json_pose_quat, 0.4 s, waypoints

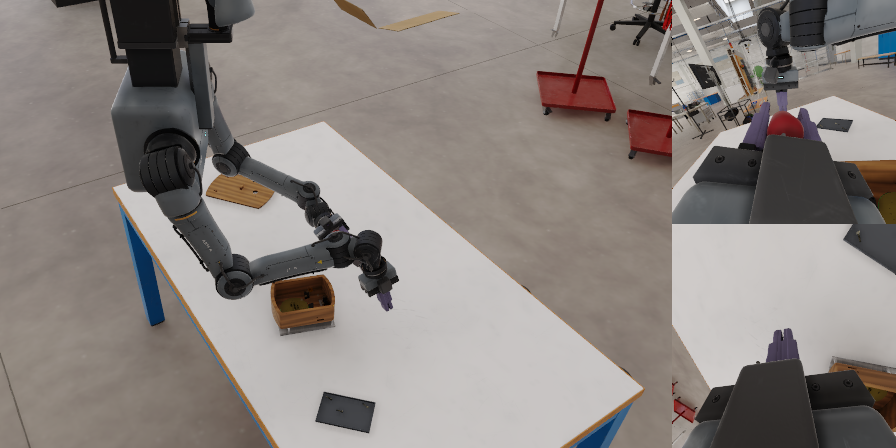R 581 -265 963, 29 -11 -95, -88 -41 -23, 2. L 475 -77 1020, 34 -92 18, -80 -38 -46, 39. Base. Camera 326 -1477 2277, 7 76 -64, 100 -7 3
{"right": {"position": [0.581, -0.265, 0.963], "rotation": [0.036, -0.824, 0.543, -0.155], "gripper": 0.002}, "left": {"position": [0.475, -0.077, 1.020], "rotation": [0.274, 0.421, -0.484, 0.717], "gripper": 0.039}, "base": [0.000, 0.000, 0.000]}

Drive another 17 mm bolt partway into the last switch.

{"right": {"position": [0.588, -0.256, 0.970], "rotation": [0.045, -0.841, 0.515, -0.159], "gripper": 0.000}, "left": {"position": [0.479, -0.083, 1.018], "rotation": [0.274, 0.421, -0.483, 0.717], "gripper": 0.000}}
